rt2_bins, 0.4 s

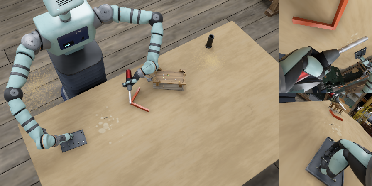R 541 -297 3, -21 3 -98, 17 99 -1, 5, tips 14 27 90, 15 52 92, 5 36 62. L 453 142 122, 1 -99 14, 24 14 96, 0, tips 12 -34 101, 17 -40 102, 4 -37 101. Base. Camera 1260 -231 1492, -44 27 -86, 51 86 0

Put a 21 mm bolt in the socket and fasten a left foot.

0 127 129 124 128 128 128 255 129 134 126 128 123 126 128 128 125 128 128 128 128 128 128 255 128 128 128 128 128 128 128 128 128 128 128 128
